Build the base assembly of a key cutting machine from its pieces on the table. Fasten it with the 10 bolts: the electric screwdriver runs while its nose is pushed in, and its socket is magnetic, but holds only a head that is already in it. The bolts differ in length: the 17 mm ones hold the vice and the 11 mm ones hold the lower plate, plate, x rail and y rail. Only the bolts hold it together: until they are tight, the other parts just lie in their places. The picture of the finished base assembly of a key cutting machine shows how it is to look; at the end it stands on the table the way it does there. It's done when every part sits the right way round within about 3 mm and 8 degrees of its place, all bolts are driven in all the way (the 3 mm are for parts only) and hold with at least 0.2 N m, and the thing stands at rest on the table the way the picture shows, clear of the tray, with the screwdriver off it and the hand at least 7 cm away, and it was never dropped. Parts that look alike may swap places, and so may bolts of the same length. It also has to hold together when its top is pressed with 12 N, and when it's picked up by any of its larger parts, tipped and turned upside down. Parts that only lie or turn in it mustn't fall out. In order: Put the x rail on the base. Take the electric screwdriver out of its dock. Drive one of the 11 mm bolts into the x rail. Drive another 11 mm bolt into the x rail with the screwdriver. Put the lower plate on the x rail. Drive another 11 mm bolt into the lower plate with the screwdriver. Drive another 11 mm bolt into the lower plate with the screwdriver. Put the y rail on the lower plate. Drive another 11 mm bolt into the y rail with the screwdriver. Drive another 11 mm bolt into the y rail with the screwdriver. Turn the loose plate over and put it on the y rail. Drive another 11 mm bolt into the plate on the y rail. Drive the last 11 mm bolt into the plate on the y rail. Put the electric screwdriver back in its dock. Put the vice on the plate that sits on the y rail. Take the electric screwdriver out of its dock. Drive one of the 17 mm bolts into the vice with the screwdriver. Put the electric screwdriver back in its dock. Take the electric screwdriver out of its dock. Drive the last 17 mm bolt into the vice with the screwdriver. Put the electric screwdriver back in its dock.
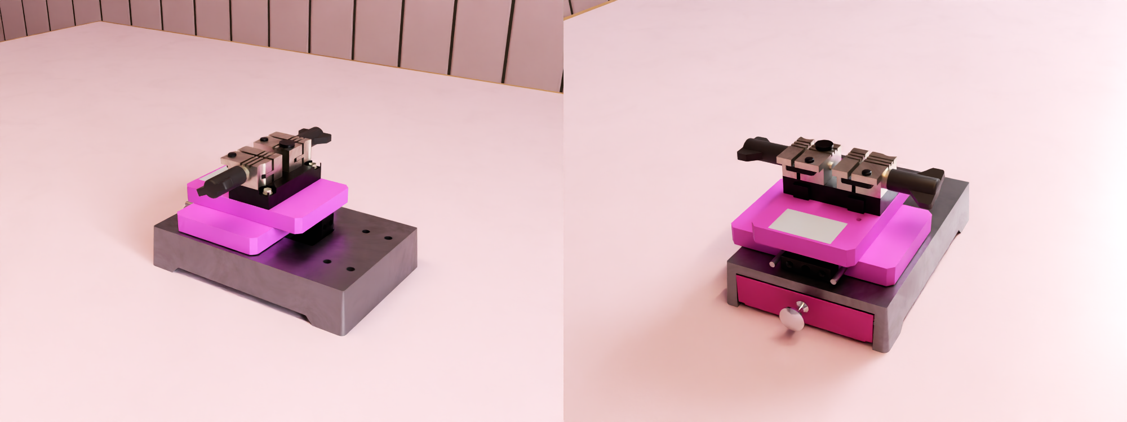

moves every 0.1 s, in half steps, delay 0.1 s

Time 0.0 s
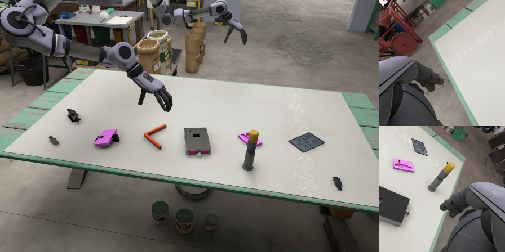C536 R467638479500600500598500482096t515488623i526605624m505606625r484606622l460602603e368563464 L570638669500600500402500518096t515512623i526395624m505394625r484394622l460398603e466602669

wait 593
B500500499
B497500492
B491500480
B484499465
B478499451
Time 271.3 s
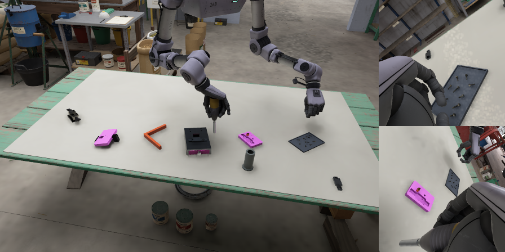C536 R530659495508596472593502536025t515522624i522563625m505560625r489555622l464583610e465624567 L648687532499600492503508600001t516466608i522442610m505457574r489460566l473462559e596626619

R571472459499492480500 L537550448514490499500
R571472459500492482500 L528538461510492498500
R569472459500494482500 L517522476505494497500
R566474464500494482500 L510512490503496497500
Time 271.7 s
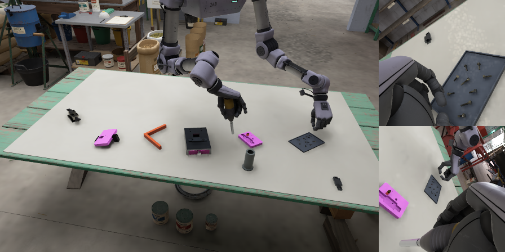C536 R546654486523594473591489540025t515522624i522563625m505560625r489555622l464583610e476627556 L655697523499600501497499600001t516466608i522442610m505457574r489460566l473462559e601624600

R556478467499494486500
R545484473499496488500
R529488485500498492500
R515494494
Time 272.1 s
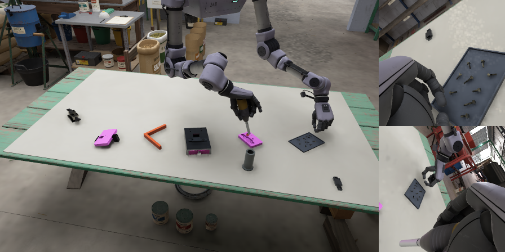C536 R558650479533591474588480544025t515522624i522563625m505560625r489555622l464583610e484628547 L656698522500600502495498600001t516466608i522442610m505457574r489460566l473462559e601623597

hold
hold
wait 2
R500498498
hold
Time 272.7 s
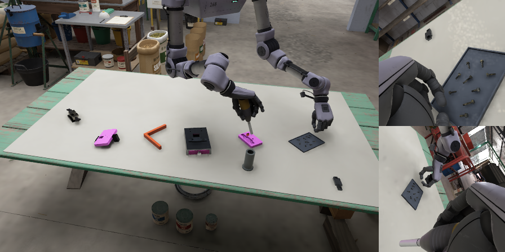C536 R559649479534590474588480544025t515522624i522563625m505560625r489555622l464583610e486628547 L655698522500600502495498600001t516466608i522442610m505457574r489460566l473462559e601623597

hold
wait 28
L500502500
L498506499
L495512497
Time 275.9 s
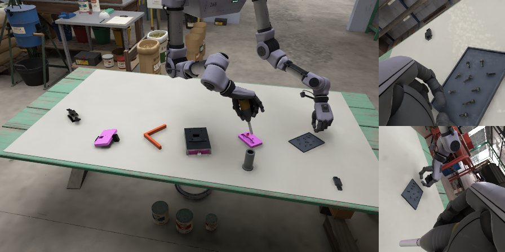C536 R559649479534590474588480544025t515522624i522563625m505560625r489555622l464583610e486628546 L655698522500600502495498600001t516466608i522442610m505457574r489460566l473462559e601623597

L491524498
L489530498498502500500
L490532500
L494526499
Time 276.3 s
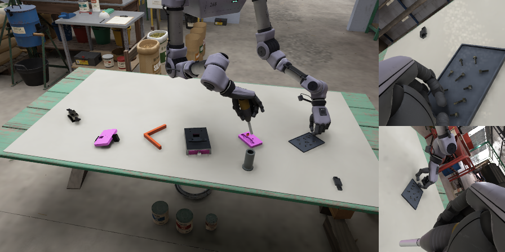C536 R559649479534590474588480544025t515522624i522563625m505560625r489555622l464583610e486628546 L654704522500600501496499600001t516466608i522442610m505457574r489460566l473462559e601623596

L498522499
L498516500
L500510500
hold
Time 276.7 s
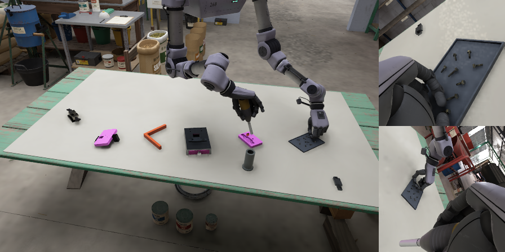C536 R559649479534590474588480544025t515522624i522563625m505560625r489555622l464583610e486628546 L653708522500600501496499600001t516466608i522443609m505457574r489460566l473462559e602623594

hold
hold
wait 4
L500502500
L500504500t500499500i500501500
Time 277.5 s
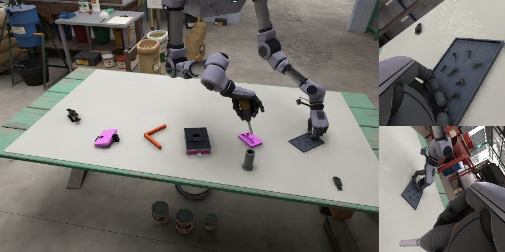C536 R559649479534590474588480544025t515522624i522563625m505560625r489555622l464583610e486628546 L653708522500600501496499600001t516466608i522442609m505457574r489460566l473462559e602622593

L500504500
L500504500t500497499i500503499m500500499r500500499l500500499
Lt500496499i500503499m500500497r500500497l500500497
Li500503499
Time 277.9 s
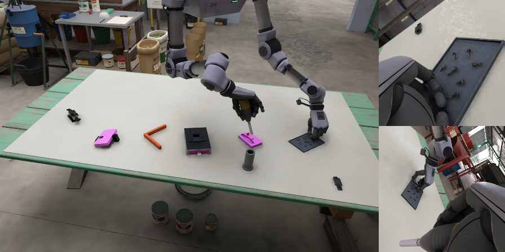C536 R559649479534590474588480544025t515522624i522563625m505560625r489555622l464583610e486628546 L653709521500600501496499600000t516464607i522445609m505457574r489460565l473462559e602622593

Lt500497499m500500497r500500497
Li500502500m500500497r500500497l500500498
Lt500498500m500500497l500500498
Lm500500497r500500497l500500498
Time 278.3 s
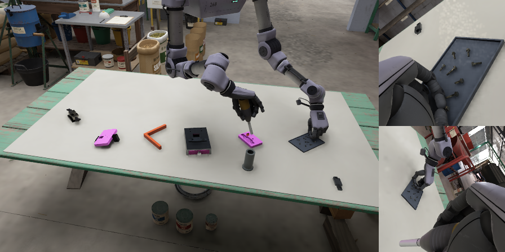C536 R559649479534590474588480544025t515522624i522563625m505560625r489555622l464583610e486628546 L653709522500600501496499600000t516461606i521447608m505457570r489460561l473462555e602622593

L500502500t500498500i500501500m500500497r500499498l500499498
Li500502500m500500497r500499498
hold
L500504500t500498500m500499498r500499499l500499499
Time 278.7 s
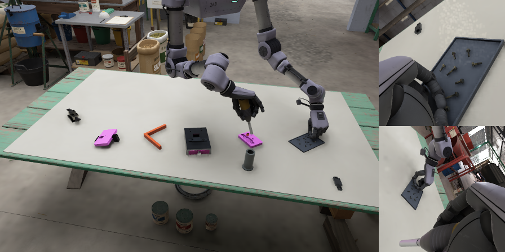C536 R559649479534590474588480544025t515522624i522563625m505560625r489555622l464583610e486628546 L653709521500600501496499600000t516460607i521448608m505456566r488459558l473462553e602622593

Lt501497499i500502499
L500502500r500499499
hold
Ri498474489
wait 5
L500500500
L500498500
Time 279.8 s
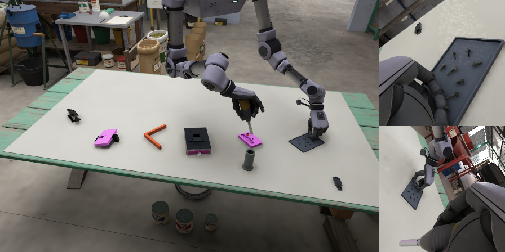C536 R559649479534590474588480544025t515522624i522563626m505560625r489555622l464583610e486628546 L653709521500600501496499600000t516460607i521448608m505456564r488458557l472461552e602622593

L500488502
L500480502
L500472500
L501466498
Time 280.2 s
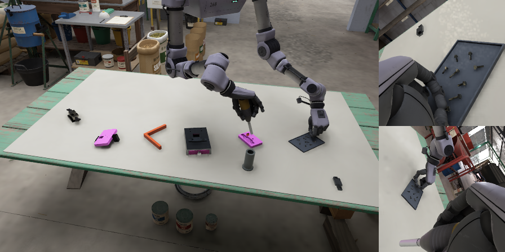C536 R559649479534590474588480544025t515522624i522563626m505560625r489555622l464583610e486628546 L653706522500600501496499600000t516460607i521448608m505456564r488458557l472461552e601623594

L502470500
L500480502i500503499
L498490500
hold
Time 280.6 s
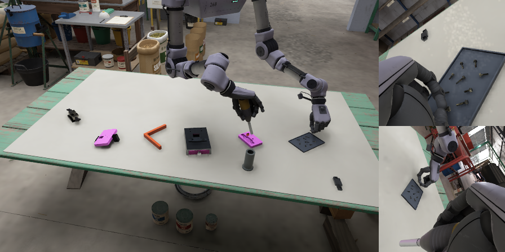C536 R559649479534590474588480544025t515522624i522563626m505560625r489555622l464583610e486628546 L653700522500600501496499600000t516460607i521448609m505456564r488458557l472461552e600624597

R500498500
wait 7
Li500503498
hold
hold
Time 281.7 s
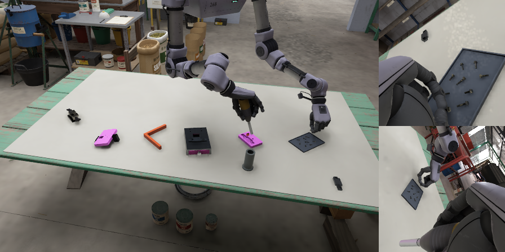C536 R559649479534590474588480544025t515522624i522563626m505560625r489555622l464583610e486628546 L653700522500600501496499600000t516460607i521448609m505456564r488458557l472461552e600624597

hold
Lt500497499
hold
hold
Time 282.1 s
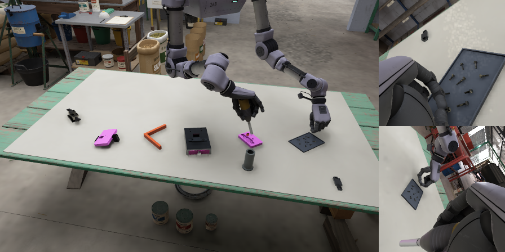C536 R559649479534590474588480544025t515522624i522563626m505560625r489555622l464583610e486628546 L653700522500600501496499600000t516460607i521448609m505456564r488458557l472461552e600624597

hold
hold
hold
hold
hold
hold
hold
hold
hold
Lt501497499
hold
hold
hold
hold
hold
Ri498474488
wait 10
Li500504498
hold
hold
hold
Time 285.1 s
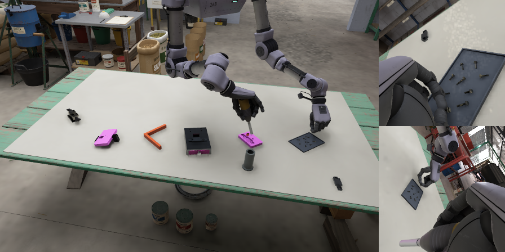C536 R559649479534590474588480544025t515522624i522563625m505560625r489555622l464583610e486628546 L653700522500600501496499600000t515460607i521448609m505456564r488458557l472461552e600624597

hold
R506500501499498496500 L497498495497498503500
R516504500498496492500 L492494485493494506500
R530510503496490484500 L485488471488490511500
R544516504494484475500 L476480456482486519500t502497499i500504497
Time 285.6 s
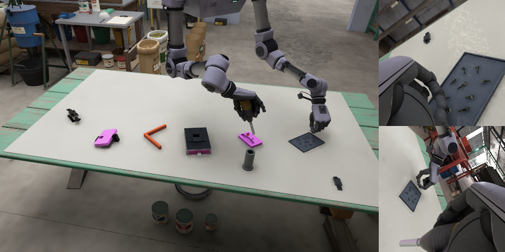C536 R562650479538589474586476546025t515522624i522563625m505560625r489555622l464583610e486628546 L652699520497600497493502600000t515460607i521448609m505456564r488458557l472461552e599624597

R558522503491482469500 L468474442475482526500
R570526502489480463500 L460472433470478531500
R577530503486478458500 L457474428469476534500t501497499
R572530502486478458500 L454482424469478536500
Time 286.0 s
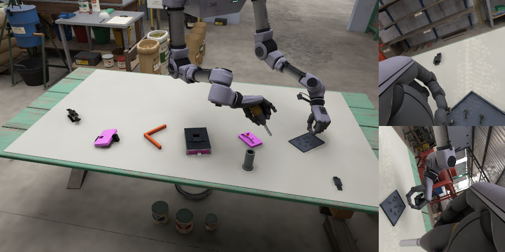C536 R576655480562574476570461560025t515522624i522563625m505560625r489555622l464583610e489628544 L643694506479595477477518596000t516460608i521448609m505456564r488458557l472461552e598624595

R570528502485480460500 L452486425472478539500
R572528500485482462500 L454482424473478541500
R566524499487488472500 L460480433476482536500
R557520497491492479500 L464482443479484532500
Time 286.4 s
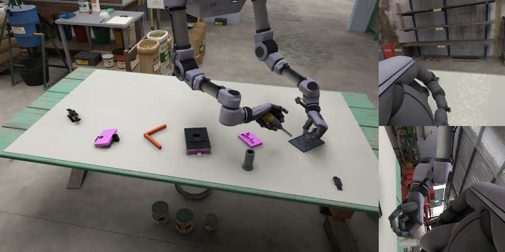C536 R592661481584551479548451573025t515522624i522563625m505560625r489555622l464583610e496626536 L632689489459579454455527585000t516460608i521448609m505456564r488458557l472461552e597622589

R544516496495494487500 L472486457485490524500
R534514496 L481490470491494516500
R524510497 L490494484496496509500
R514506499
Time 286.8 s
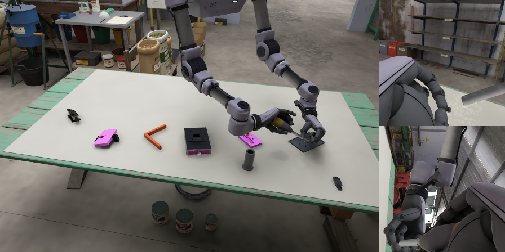C536 R602664480588543481541449576025t515522624i522563625m505560625r489555622l464583610e505623528 L627686480451567444445527579000t516460608i521448609m505456564r488458557l472461552e597620583

R506504499
hold
hold
hold
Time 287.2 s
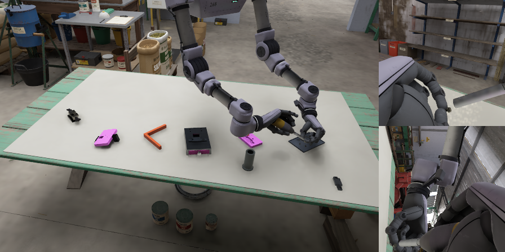C536 R603665480588543480542450576025t515522624i522563625m505560625r489555622l464583610e507622527 L627686480451566443444527579000t516460608i521448609m505456564r488458557l472461552e597620583

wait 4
B499499502
B497496506
B495493511
B493490515
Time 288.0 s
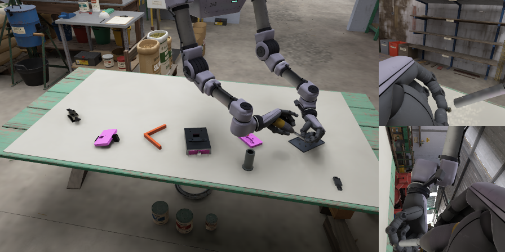C536 R603665480588543481541450576025t515522624i522563625m505560625r489555622l464583610e506622527 L627686480451566443444527578000t516460608i521448609m505456564r488458557l472461552e596620583

B490486520
B487483525
B485480531
B484477535
